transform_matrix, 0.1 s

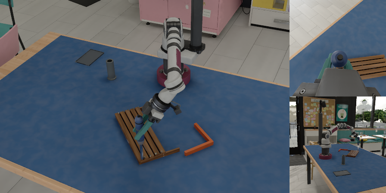R 581 117 167, 35 -47 -81, -80 -61 1, 30. Camera 1446 665 1130, -68 -40 -61, -46 88 -6
matrix: 0.494 -0.795 0.351 0.581 -0.640 -0.606 -0.473 0.117 0.589 0.009 -0.808 0.167; gripper: 0.030

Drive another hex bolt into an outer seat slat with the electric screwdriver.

matrix: 0.495 -0.796 0.349 0.582 -0.645 -0.605 -0.466 0.116 0.582 0.006 -0.813 0.161; gripper: 0.001
